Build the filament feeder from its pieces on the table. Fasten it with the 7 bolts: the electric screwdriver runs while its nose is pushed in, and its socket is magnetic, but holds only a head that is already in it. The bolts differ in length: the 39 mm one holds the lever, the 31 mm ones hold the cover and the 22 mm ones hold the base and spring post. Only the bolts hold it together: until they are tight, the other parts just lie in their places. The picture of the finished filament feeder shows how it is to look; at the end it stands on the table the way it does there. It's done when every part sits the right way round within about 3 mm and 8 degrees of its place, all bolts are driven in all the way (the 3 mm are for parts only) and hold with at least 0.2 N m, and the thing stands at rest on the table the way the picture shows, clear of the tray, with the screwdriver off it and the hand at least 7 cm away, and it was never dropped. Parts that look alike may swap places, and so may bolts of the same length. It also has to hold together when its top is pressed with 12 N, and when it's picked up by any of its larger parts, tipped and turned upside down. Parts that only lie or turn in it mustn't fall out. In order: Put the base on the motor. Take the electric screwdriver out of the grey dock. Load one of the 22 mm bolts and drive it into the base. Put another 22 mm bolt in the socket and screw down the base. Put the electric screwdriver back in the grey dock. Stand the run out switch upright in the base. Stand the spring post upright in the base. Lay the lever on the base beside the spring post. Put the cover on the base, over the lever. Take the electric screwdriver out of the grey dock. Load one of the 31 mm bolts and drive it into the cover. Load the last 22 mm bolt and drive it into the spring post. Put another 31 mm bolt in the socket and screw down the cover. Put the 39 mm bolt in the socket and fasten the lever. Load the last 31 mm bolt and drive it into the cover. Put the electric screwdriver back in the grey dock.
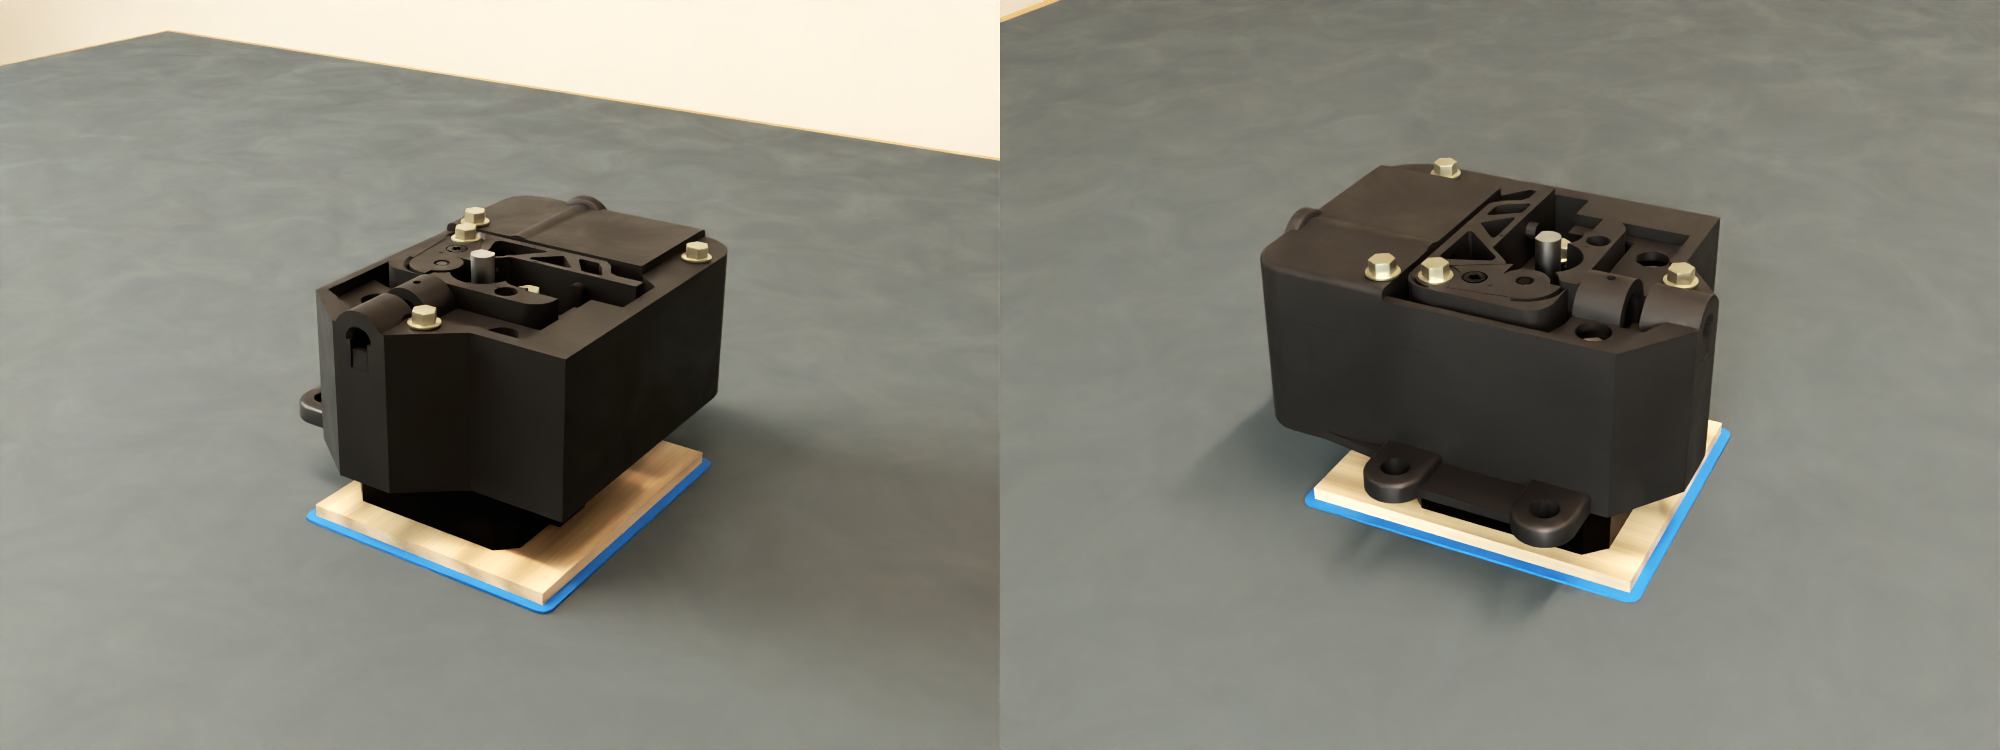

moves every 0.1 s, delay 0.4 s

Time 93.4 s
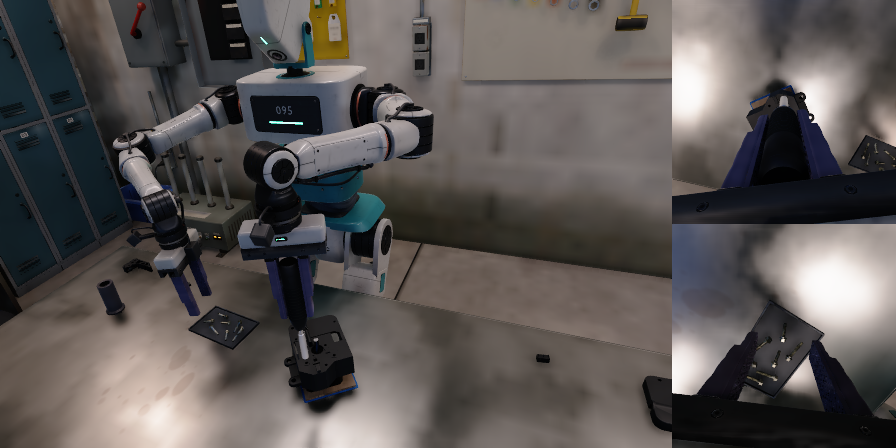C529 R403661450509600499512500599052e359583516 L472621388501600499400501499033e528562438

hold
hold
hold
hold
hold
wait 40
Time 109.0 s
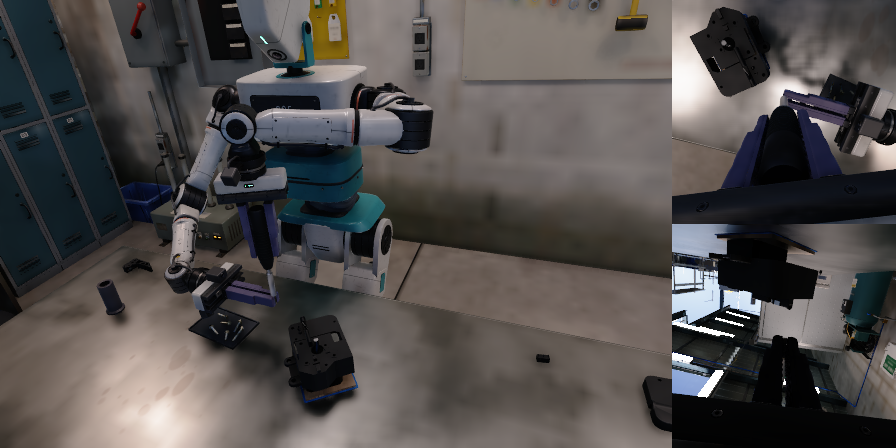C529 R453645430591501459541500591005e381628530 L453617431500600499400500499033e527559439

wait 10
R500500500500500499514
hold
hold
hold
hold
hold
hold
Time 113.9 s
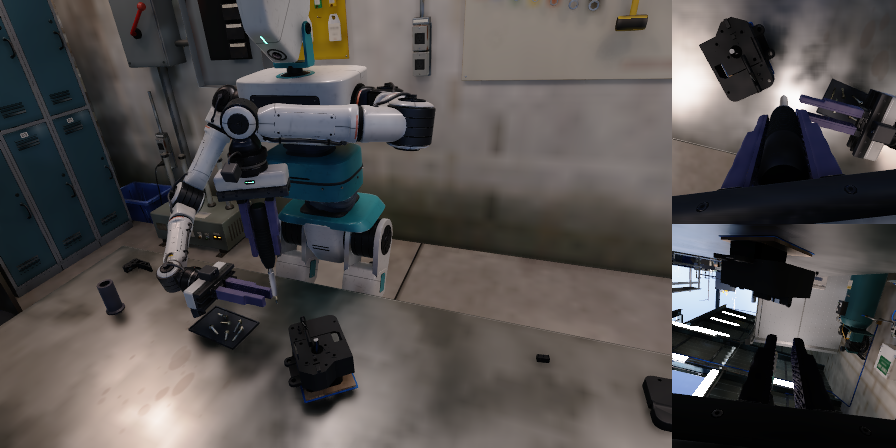C529 R447645432592502461538503592019e378627531 L456613426500600498400500499033e528558439

R485499504488484521500 L517516461
R486500504487484521500 L516523465
R486502503487484520500 L511526475500500500500
R486503502488484520500 L506525486
R485504501488485520500 L502519493
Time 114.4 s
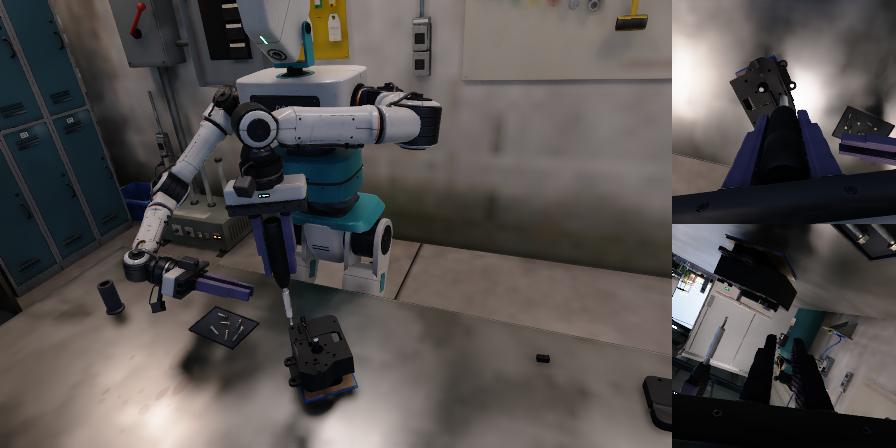C529 R438644436595528483507533594019e372615523 L466612405500600499400500499033e531558439

R486504501488485520500 L502511496
R487504501487484521500 L501504498
R487505500487484521500
R488506499488484520500
R489507499488485520500
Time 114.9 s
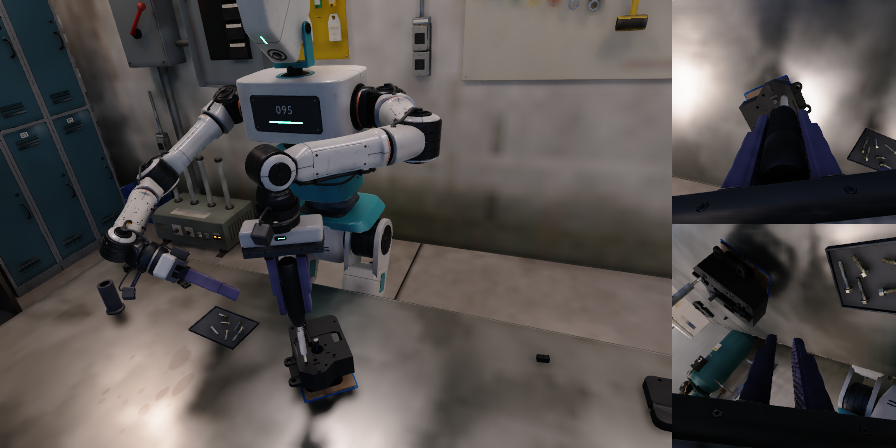C529 R431646437580559499464550579019e371602513 L471625395501600500400500499033e531564438

R490509499488485520500
R490510499488484520500
R491511498487484520500
R492511498487485520500
R493513499488485520500
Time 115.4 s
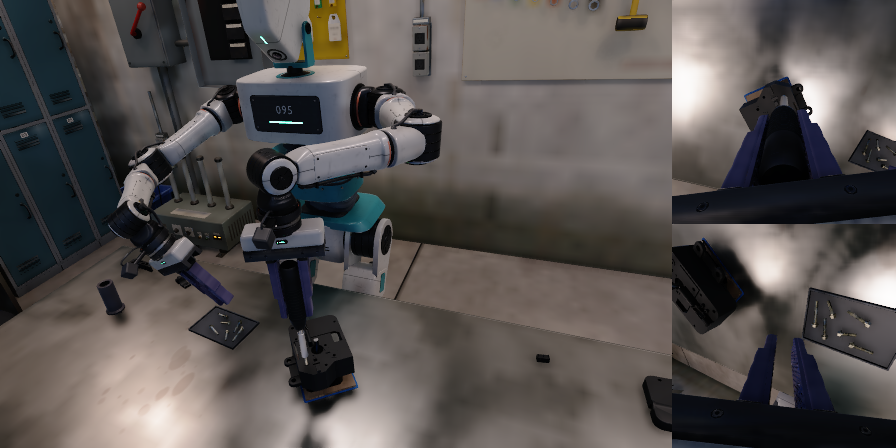C529 R424649437552586501425545549019e370592509 L471626394501600499400501499033e531565438

R495513499488485519500
R497512499489486517500
R497510499491489515500
R499507499494492510500
R500504499496495506497
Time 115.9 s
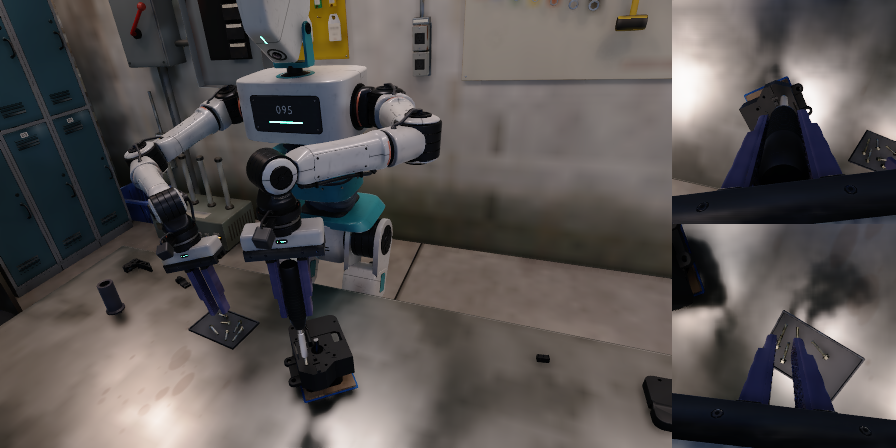C529 R420656436518598487403520513019e369588508 L471626394501600499400501499033e531565438

R500502500498498502496
R500500501500500500509
R500500500500500500500
hold
hold
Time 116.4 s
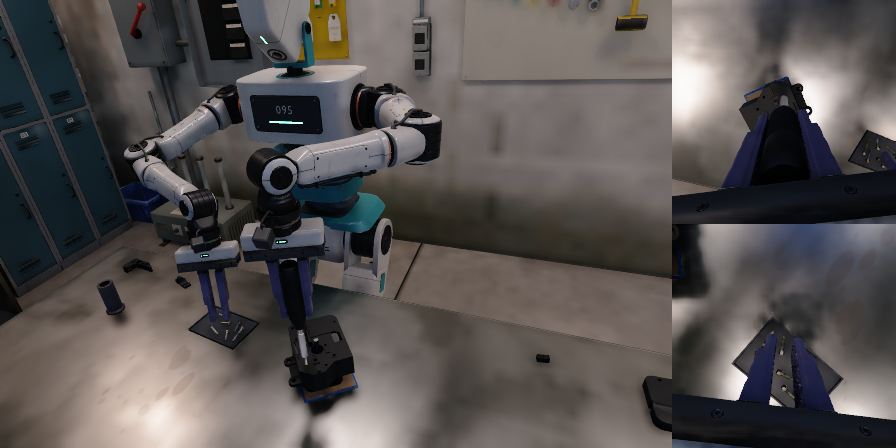C529 R419660435501597476400500496019e369587508 L471626394501600499400501499033e531565438

R500500501500500500497
R500499501500500500496
R500499500500500500509
R500500500
R500500500500500500497
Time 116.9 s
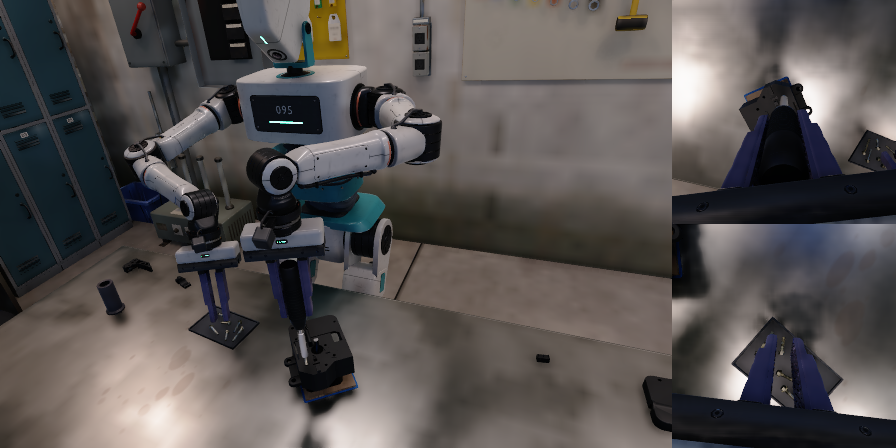C529 R419661435501597475400500496018e369587508 L471626394501600499400501499033e531565438

hold
R500500500500500500497
hold
hold
R500500500500500500496
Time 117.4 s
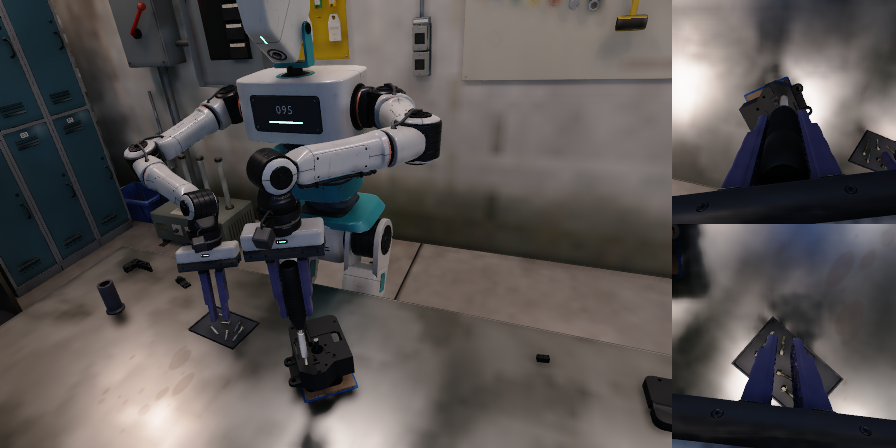C529 R419660435501597475400500496017e369587508 L471626394501600499400501499033e531565438

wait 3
R500499501500500500497
hold
hold
R500500500
hold
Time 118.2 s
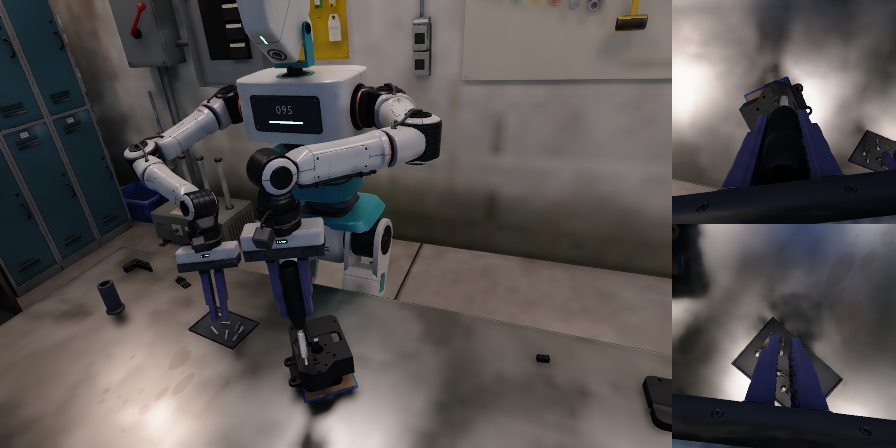C529 R419661435501597475400500496013e369587508 L471626394501600499400501499033e531565438

hold
hold
R500500500
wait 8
L500499502
L499500503
L500501502
L500503501
L501504501
L500499500
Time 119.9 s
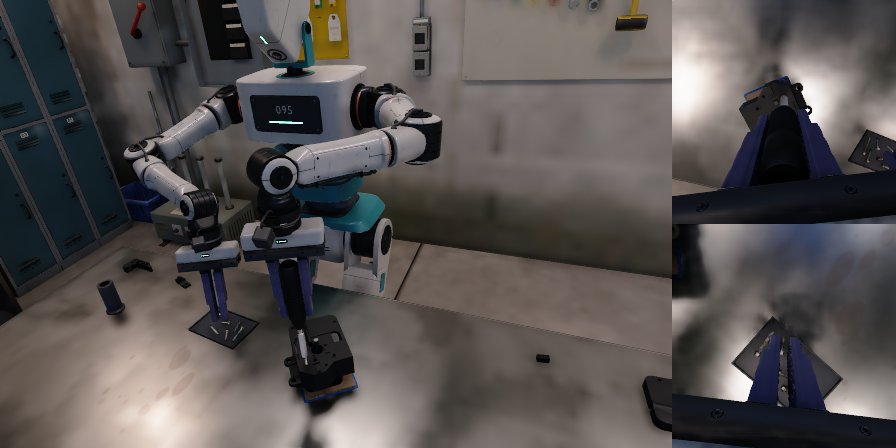C529 R419660435501597475400500496009e369587508 L471626395501600499400500499033e532565438

hold
hold
hold
hold
hold
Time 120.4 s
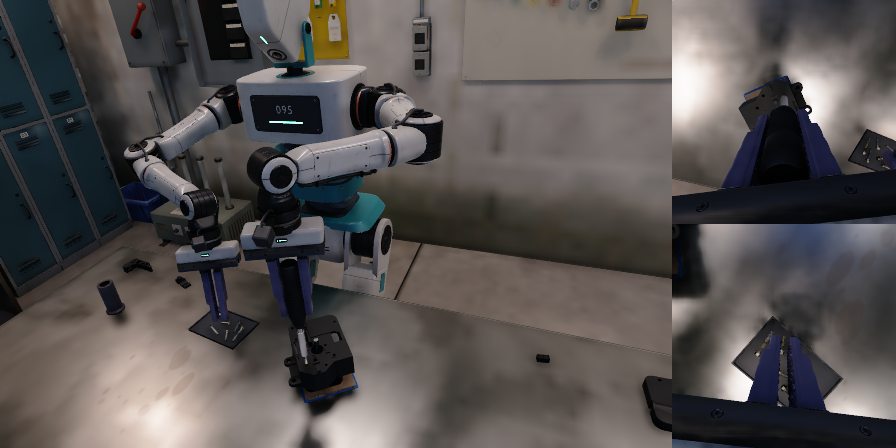C529 R419660435501597475400500496009e369587508 L471626395501600499400500499033e532565438

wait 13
L501499501
L502499502
L501499502
L499499501
hold
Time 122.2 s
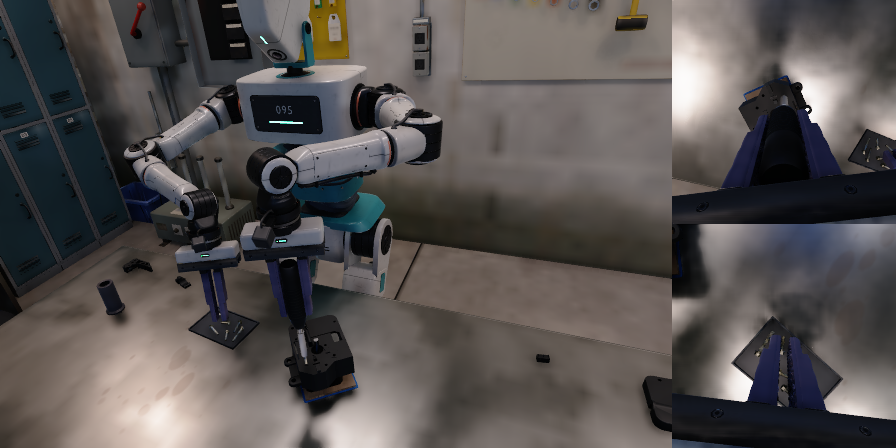C529 R419660435501597475400500496009e369587508 L471626395501600499400501499033e532565438

L499500499
L500500499
L501499499
L502499500
hold
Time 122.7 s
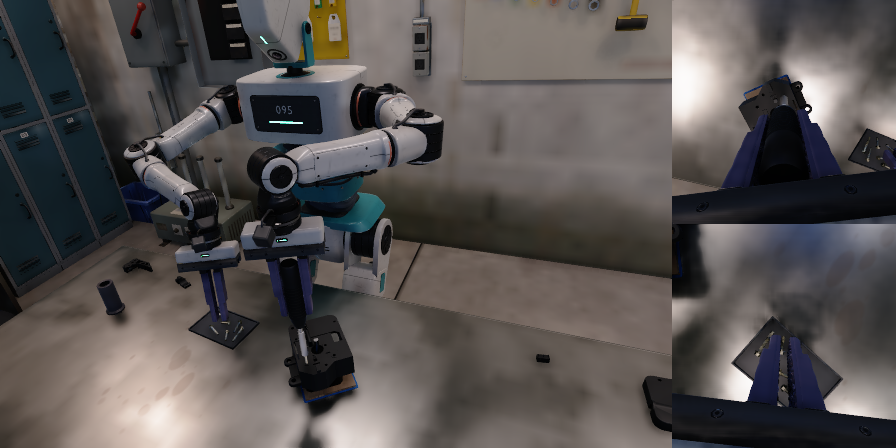C529 R419660435501597475400500496009e369587508 L471626395501600499400501499033e532565438

L500499501
hold
L499499501
hold
hold
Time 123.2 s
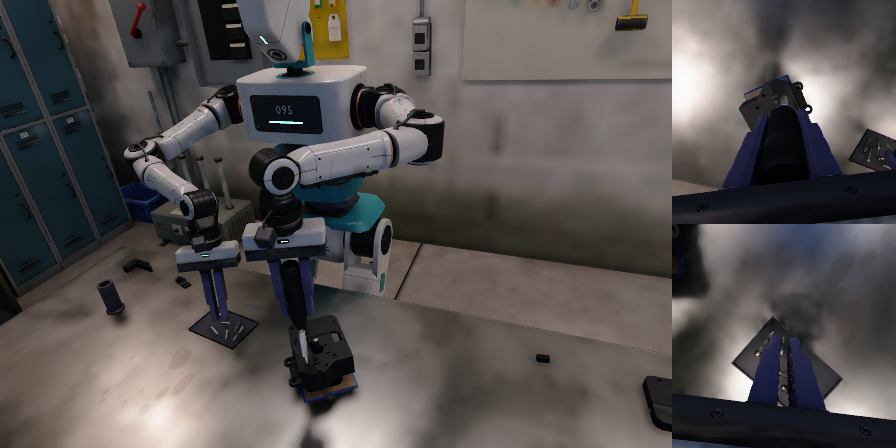C529 R419660435501597475400500496009e369587508 L471626395500600499400500499033e533565438

L500499500
Le499506500
hold
hold
hold
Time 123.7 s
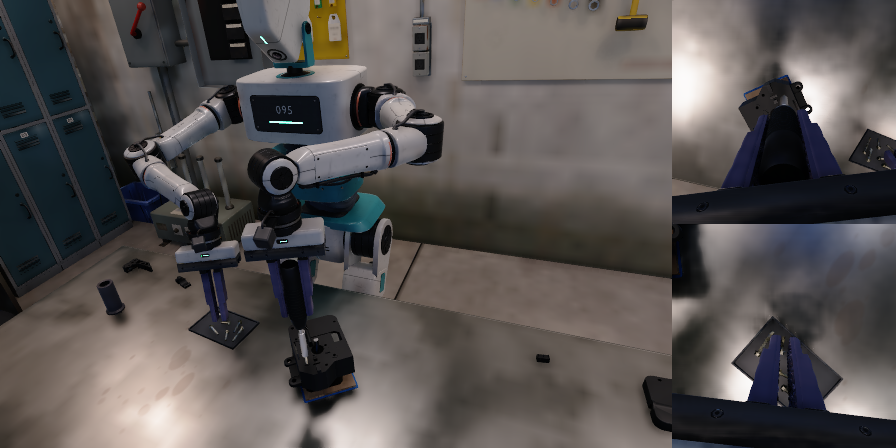C529 R419660435501597475400500496009e369587508 L471626395501600499400501499033e532565438

hold
L500500501
L500501501
L500502500
L500503500
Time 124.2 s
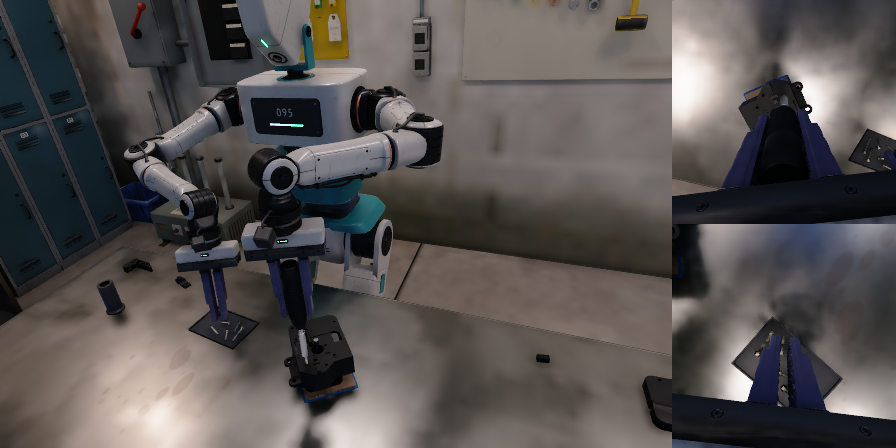C529 R419660435501597475400500496009e369587508 L471626395500600499400500499033e532567438

L500503500
L500503500
L500503500
L500502501
L500502501
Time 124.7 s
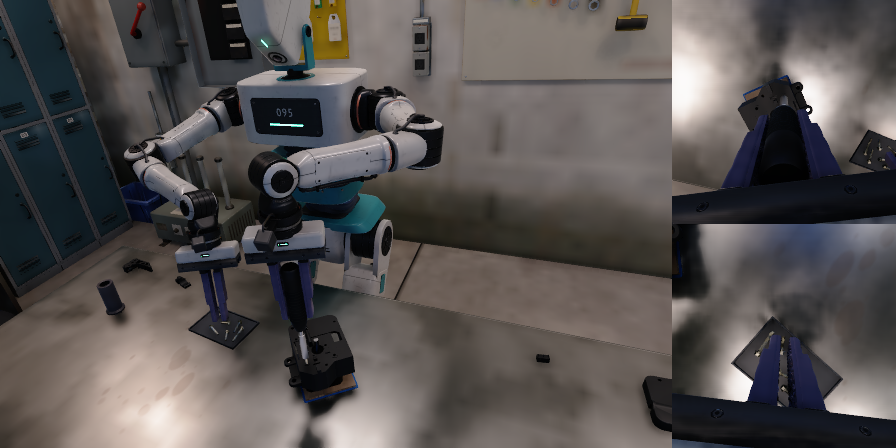C529 R419660435501597475400500496009e369587508 L471628395501600499400501499033e532567438

hold
L501500500
hold
hold
hold
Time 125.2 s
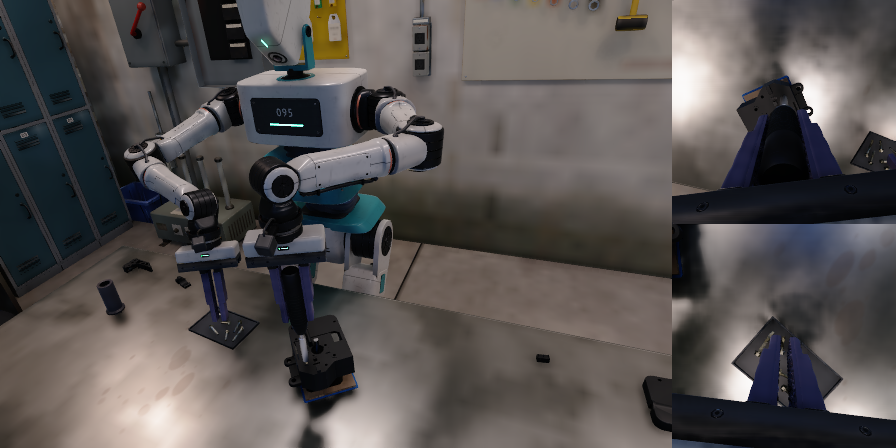C529 R419660435501597475400500496009e369588508 L471630395501600499400501499033e532568438

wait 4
L500502500
L500504500
L500506500
L500506500
L500506500
L500506500
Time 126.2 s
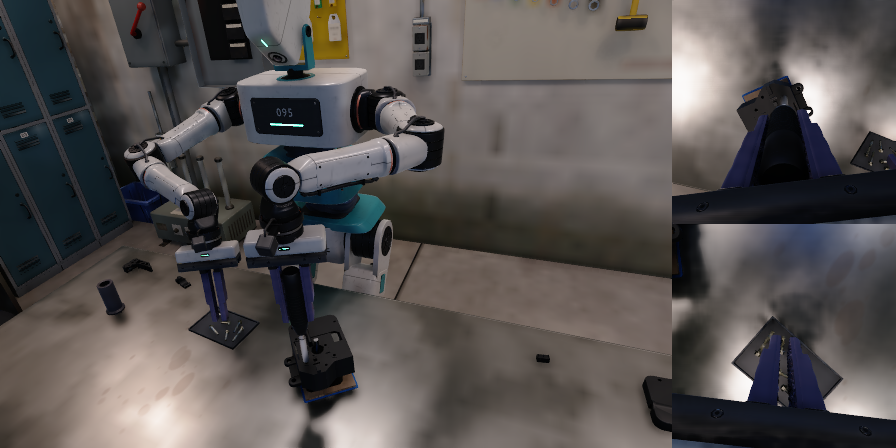C529 R419660435501597475400500496009e369587508 L471630395500600499400500499033e532568438

L500507500
hold
L501507500
hold
L501507500
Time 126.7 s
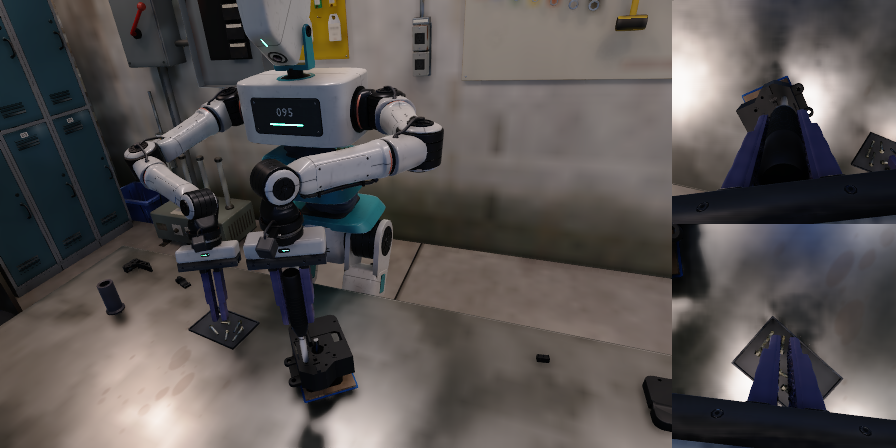C529 R419660435501597475400500496009e369588508 L471631395500600499400500499033e532569438

L500508500
hold
hold
hold
L501508500
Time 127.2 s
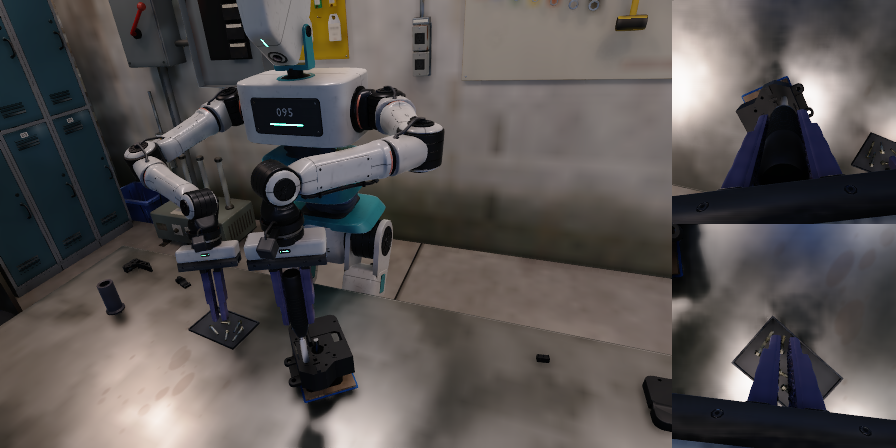C529 R419660435501597475400500496009e369588508 L471631395500600499400500499033e533569438

hold
hold
hold
L500508500
hold
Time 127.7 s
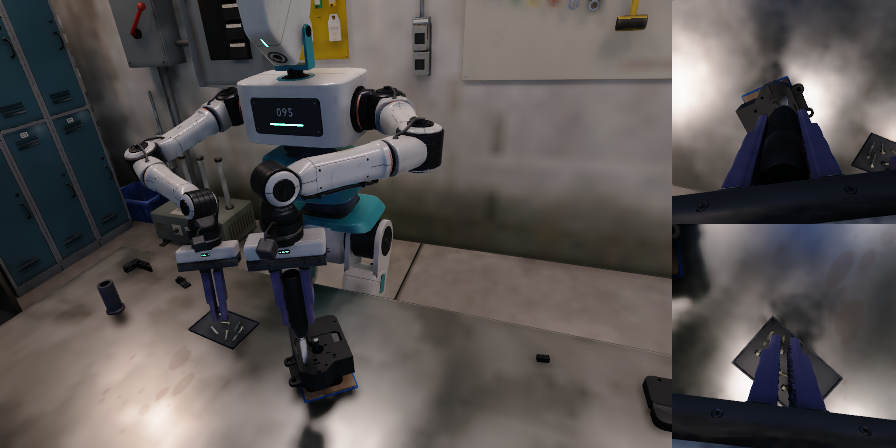C529 R419660435501597475400500496009e369588508 L471631395500600499400500499033e532569438

hold
hold
L501508500
hold
hold
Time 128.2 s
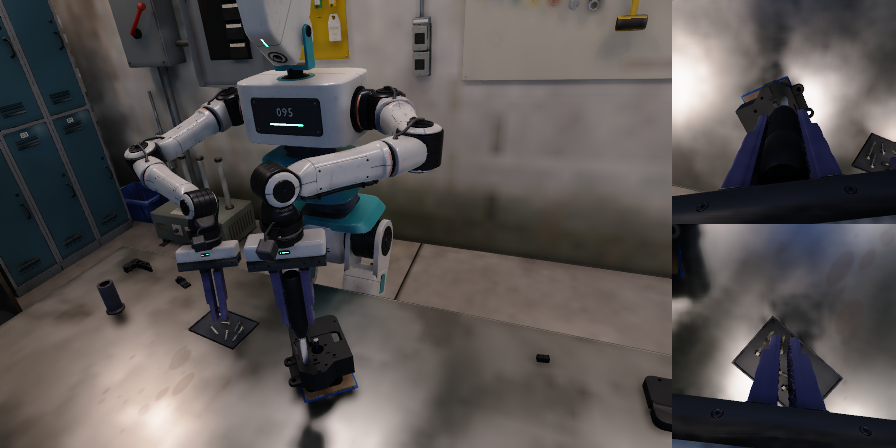C529 R419660435501597475400500496009e369588508 L471632395501600499400501499033e532569438

L500508500
hold
hold
L501508500
hold
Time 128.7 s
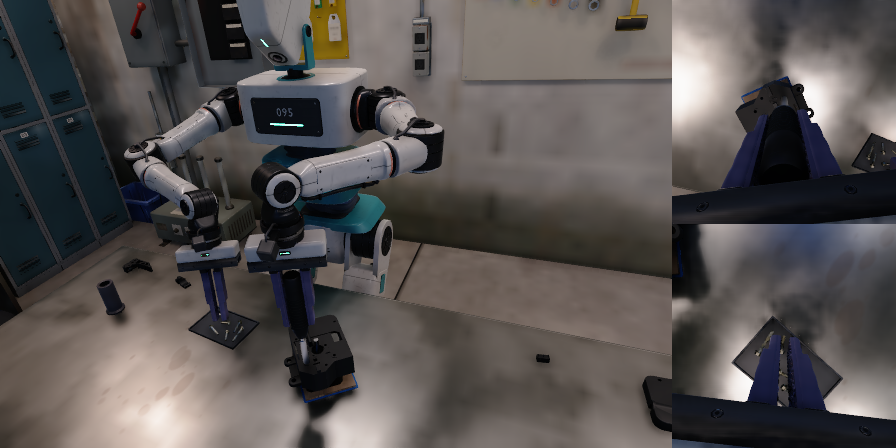C529 R419660435501597475400500496009e369588508 L471632395500600499400500499033e533569438

hold
L500508500
hold
hold
hold
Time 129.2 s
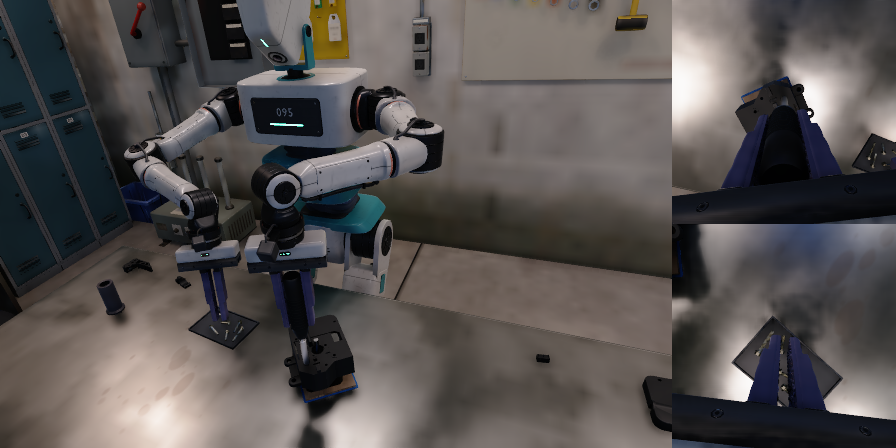C529 R419660435501597475400500496009e369588508 L471632395500600499400500499033e532570438

Le500514500
Re500500500
Le500507500
hold
hold
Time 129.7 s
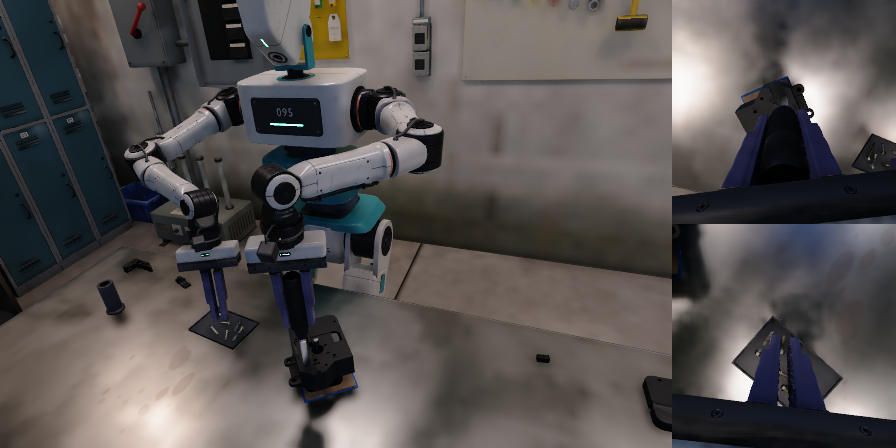C529 R419660435501597475400500496009e369587508 L471632395500600499400500499033e532570438

hold
hold
hold
hold
hold
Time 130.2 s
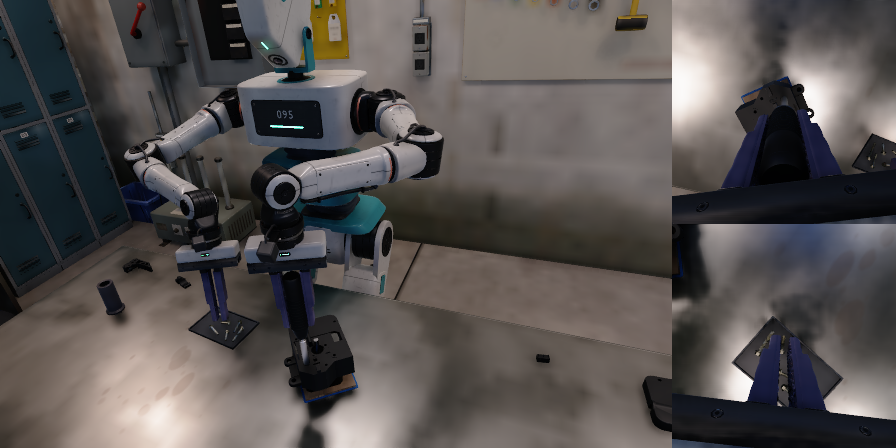C529 R419660435501597475400500496009e369588508 L471632395500600499400500499033e532572438

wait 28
R500501499500500500503
R500503499499500500500 L500505500
R500505499497501500500 L500502500
R499510499493501500500 L500498500
R499515498489502500500 L500495500
R499516498487502500500 L500491500
R500516498487502500500 L500485500
R500516499491501500500 L500484500
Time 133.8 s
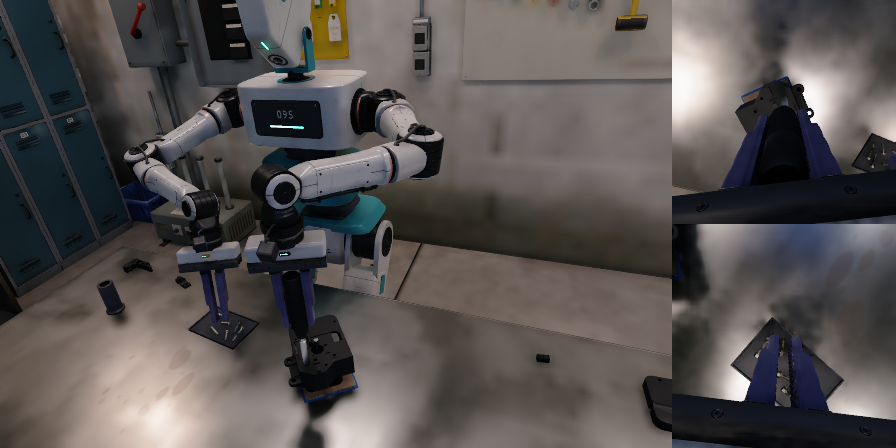C529 R419662435501596472400500496012e368589509 L471632395500600499400500499033e532572438

R500516500496501500500 L499489500
R500513500 L499494500
R500509500
hold
L500499500
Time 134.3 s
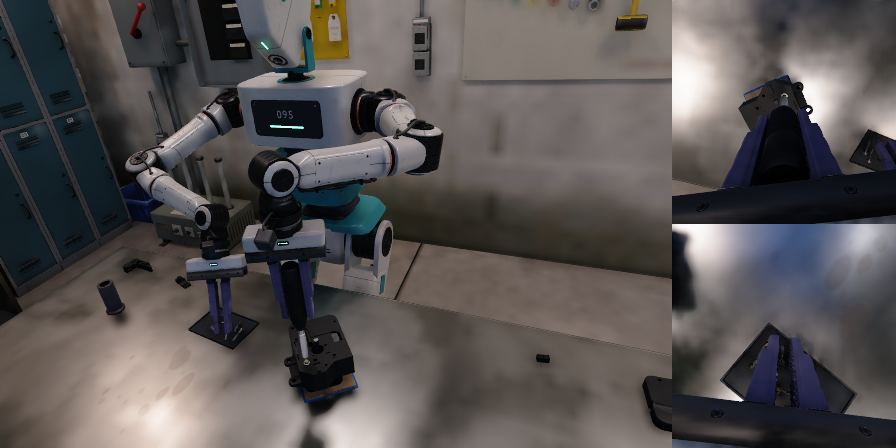C529 R419671434500589454400500499012e364596515 L471627395501600499400501499033e532570438

R500500500500499500488
hold
hold
hold
hold
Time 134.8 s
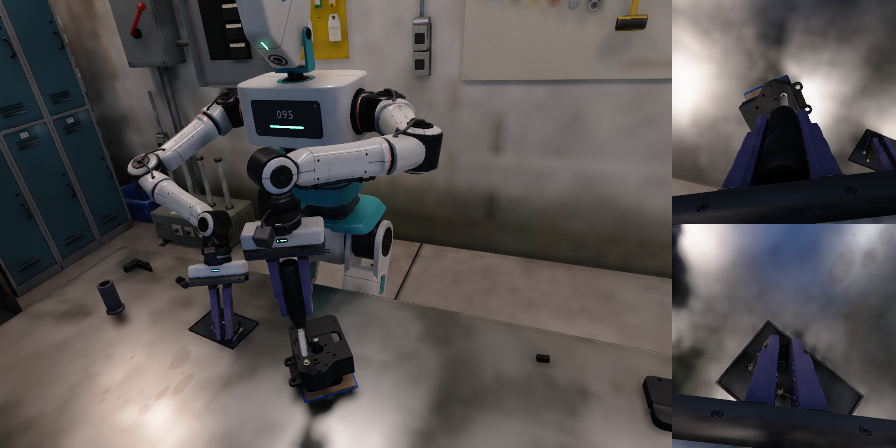C529 R419674434500588453400500500012e364598516 L471626395501600499400501499033e531569438

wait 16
R500498500 L500497501
R499493500 L500493503
R499487500501502498500 L498487507
R501482501504506495500 L496480512
R502479501507511491500 L492475519
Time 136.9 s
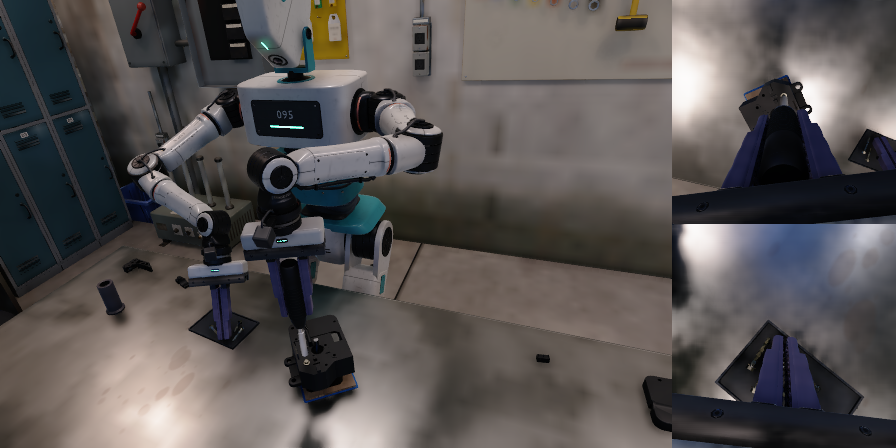C529 R418674434500588453400500499004e364598516 L471626395501600499400501499033e531569438

R504480501511515487500 L488474527
R506482501513518484500 L484476533e496486501
R508483500513519483500 L482479537e495482502
R510485499513519483500 L482484539
R513486499513519483500 L482489539e493484503
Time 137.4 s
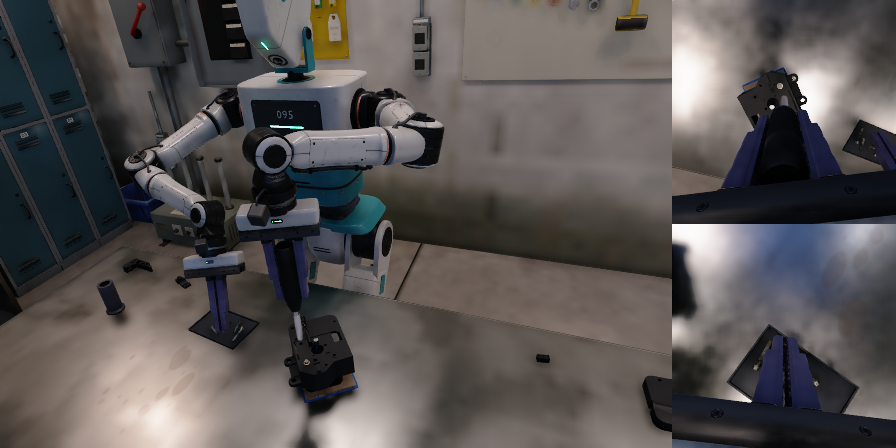C529 R419667434503591458401507509004e364595515 L469618400500600499400500499033e532566439

R514486499513519484500 L483495537
R515487499513518484500 L487503532e494494501
R516487498513518483500 L491509523501501500500
R518489498513519483500 L494509513
R519491499513519483500 L497507507
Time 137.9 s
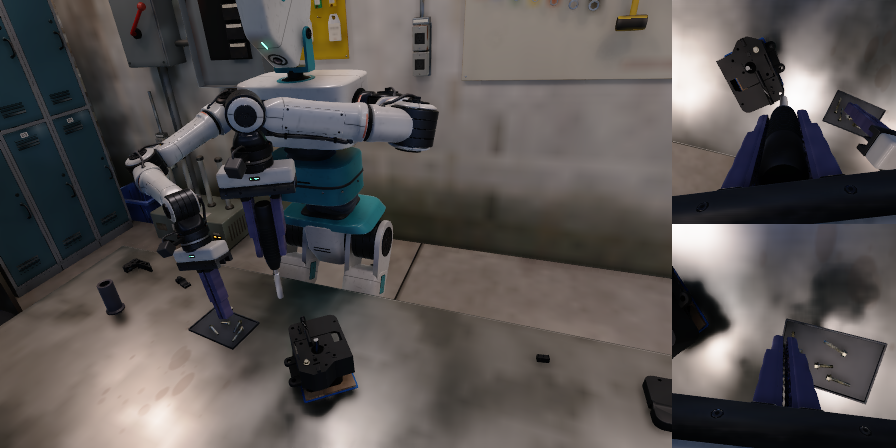C529 R424657434521595479417529548004e367593511 L459608420500600499400500499033e529558439

R520492498513519483500
R520493497513519483500
R522493497513519483500
R522494497513519483500
R521496497513519484500
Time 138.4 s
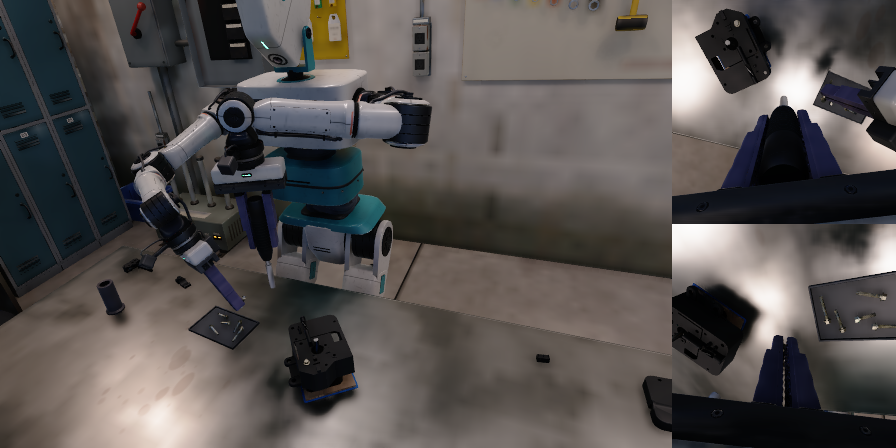C529 R433650434546589492451532581004e372595508 L453612431500600500400500500033e526557439

R520497497512518484500
R519497497511516485500
R514498497509513489500
R509499497506509493500
R505499498503505496500
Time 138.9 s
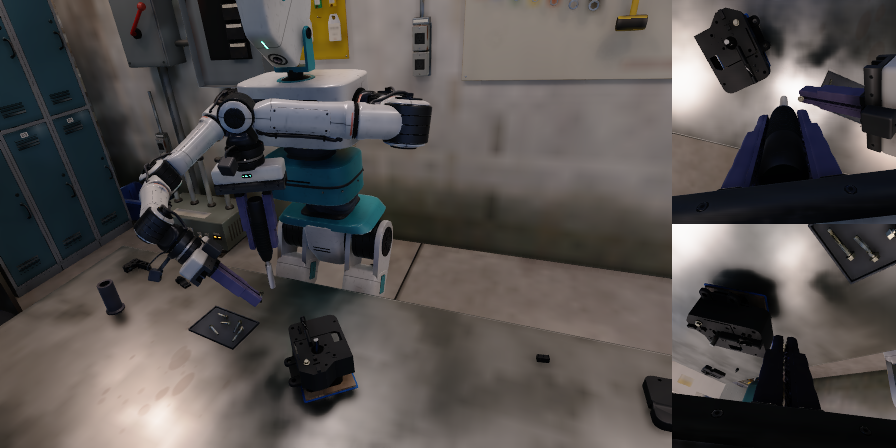C529 R445647432569572493493516598004e375602509 L453612431500600500400500500033e527558439

R502500500
R500500500500500499500
hold
hold
hold
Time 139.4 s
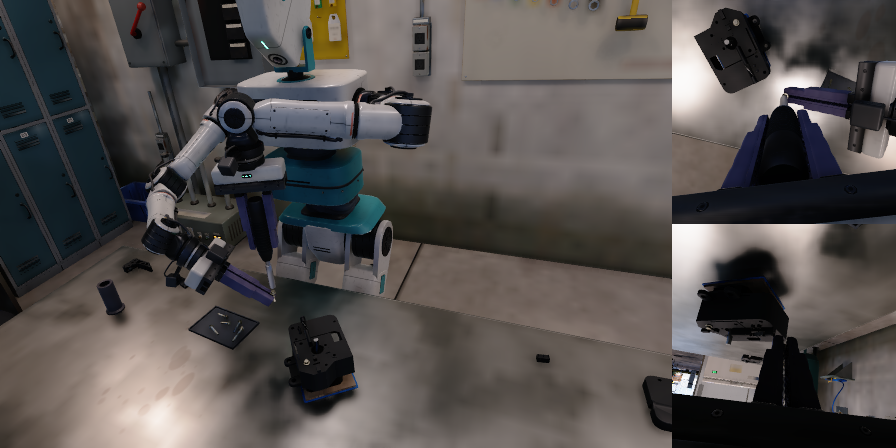C529 R452646431579560487516500599004e375607511 L453612431500600500400500500033e527558439

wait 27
L499500500
L499503500
L499505500
L500505499
L500503500
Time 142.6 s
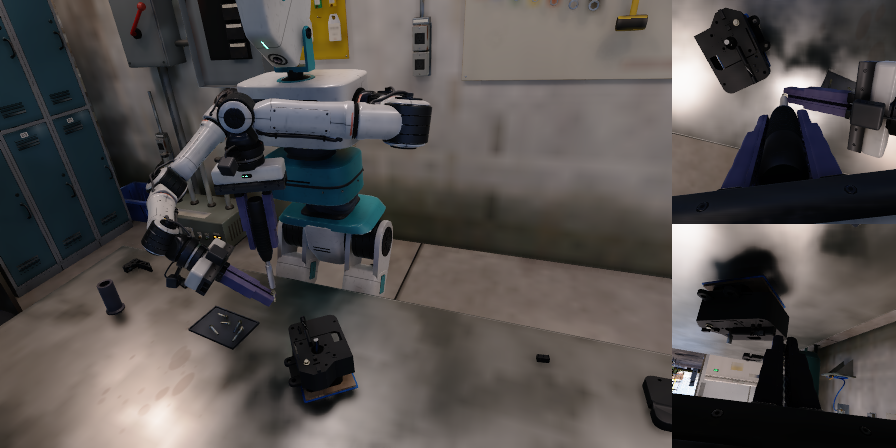C529 R452646431580559487516500599004e376608511 L453612431500600500400500500033e527558439

L500502500
L500501500500496500500
L500501500500489500500
L500500500500483500500
L500499500500481500500
